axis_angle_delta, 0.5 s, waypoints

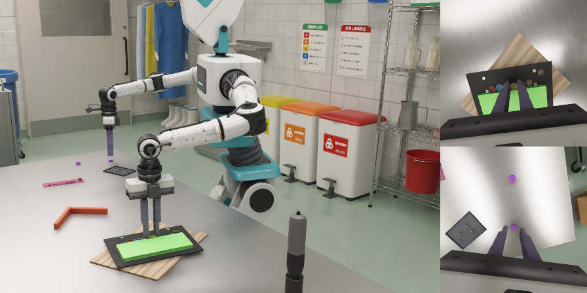R 511 -243 805, 0 0 -100, 0 -100 0, 34. L 388 569 790, 0 0 -100, -97 -23 0, 20. Base. Camera 458 1838 1400, -20 -94 -27, -98 20 1

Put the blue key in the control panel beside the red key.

right position: 0.0 0.0 0.0; gripper: 3.5
left position: 0.0 0.0 -0.2; rotation: -0.72 0.12 0.68 0.4; gripper: 3.5
